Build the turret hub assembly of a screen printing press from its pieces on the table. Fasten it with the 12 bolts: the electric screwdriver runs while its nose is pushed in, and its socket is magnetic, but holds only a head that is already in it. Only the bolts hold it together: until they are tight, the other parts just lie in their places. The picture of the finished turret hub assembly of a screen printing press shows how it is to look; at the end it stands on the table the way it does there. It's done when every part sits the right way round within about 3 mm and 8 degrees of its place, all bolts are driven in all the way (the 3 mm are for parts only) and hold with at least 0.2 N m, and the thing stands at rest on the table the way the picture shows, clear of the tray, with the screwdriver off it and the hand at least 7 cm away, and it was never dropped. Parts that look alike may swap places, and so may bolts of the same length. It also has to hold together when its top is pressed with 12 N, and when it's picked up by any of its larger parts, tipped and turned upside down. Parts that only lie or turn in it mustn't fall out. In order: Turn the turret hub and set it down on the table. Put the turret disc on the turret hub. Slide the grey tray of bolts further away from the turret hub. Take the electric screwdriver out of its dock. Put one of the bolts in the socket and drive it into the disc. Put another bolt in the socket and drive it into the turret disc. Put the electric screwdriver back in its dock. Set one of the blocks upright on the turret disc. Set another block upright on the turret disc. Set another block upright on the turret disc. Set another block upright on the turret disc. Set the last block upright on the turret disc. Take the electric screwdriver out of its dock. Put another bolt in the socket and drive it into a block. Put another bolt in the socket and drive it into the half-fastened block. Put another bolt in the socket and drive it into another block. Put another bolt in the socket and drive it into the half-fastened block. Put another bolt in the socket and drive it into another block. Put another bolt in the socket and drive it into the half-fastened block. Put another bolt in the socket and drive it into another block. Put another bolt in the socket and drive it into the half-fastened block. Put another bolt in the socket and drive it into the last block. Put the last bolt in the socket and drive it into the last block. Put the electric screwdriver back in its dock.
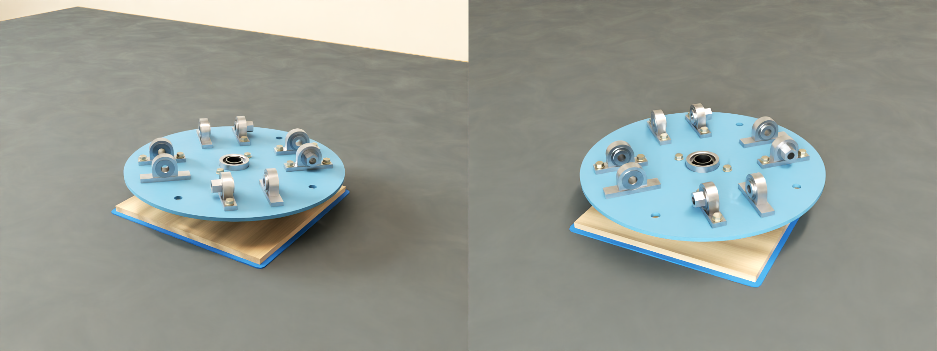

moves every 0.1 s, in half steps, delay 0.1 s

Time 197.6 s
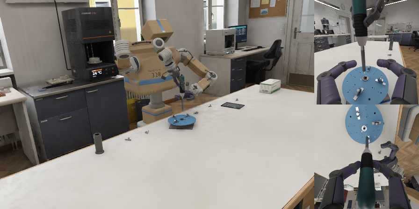C518 R531603636540590518461499592024t500480645i500520646e449536623 L531623645460500408408499540044t500531630i500470631e597616752

R469518487500508500500 L481492477
R482524495500504500500 L488494481
R492526500 L493496490
R499526501 L499498499
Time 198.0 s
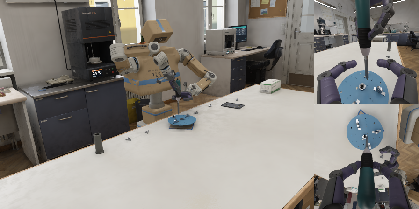C518 R525609633540590516466499594024t500480645i500520646e442540620 L527622640458500409409498542044t500531630i500470631e594616745

R500524503
R500518503
R499510501
R499502501
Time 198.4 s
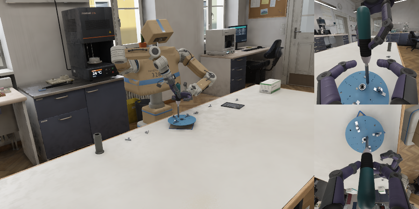C518 R525614632540590516466499594024t500480645i500520646e442543619 L527622640458500409409498542044t500531630i500470631e594616745

hold
hold
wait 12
R500496506500500497500
R501498507
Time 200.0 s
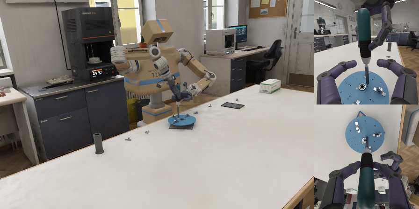C518 R525615632540590516466499594024t500480645i500520646e442543619 L527622640458500409409498542044t500531630i500470631e594616745

hold
hold
hold
hold
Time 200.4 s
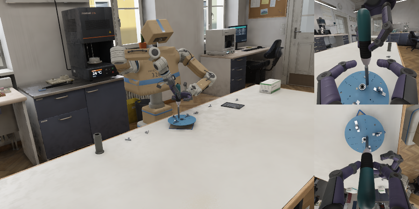C518 R525615633541590516466499594024t500480645i500520646e442544618 L527622640458500409409498542044t500531630i500470631e594616745

hold
hold
hold
hold
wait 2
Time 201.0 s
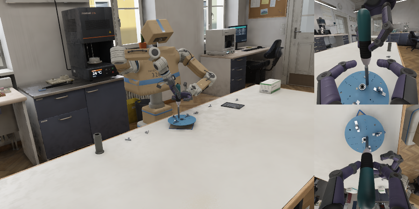C518 R525615633541590516466499594024t500480645i500520646e442544618 L527622640458500409409498542044t500531630i500470631e594616745

hold
R499498501
R497502500e500500500
R497504500
R497502503
hold
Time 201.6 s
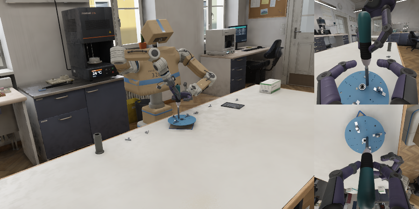C518 R525616632541590516466499594024t500480645i500520646e441544618 L527622640458500409409498542044t500531630i500470631e594616745

hold
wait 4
L497496497
L492496486
L487496474
